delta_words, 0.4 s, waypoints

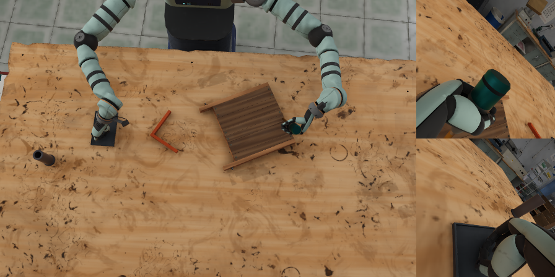R -421 1466 391, 0 100 0, -76 0 -65, 0, tips 15 34 90, 16 45 91, 6 36 58. L 287 1304 382, -99 16 0, -10 -62 78, 0, tips 12 -35 102, 20 -42 103, 4 -37 100. Base. Camera 1466, 1 97 25, 100 -1 0

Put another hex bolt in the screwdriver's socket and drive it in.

R right 0t500501500i500499499m500500500 L left 3 up 13 away 40 tipnear 15 tipright 1 open 1t495484492i498507497m499512491 B500500500
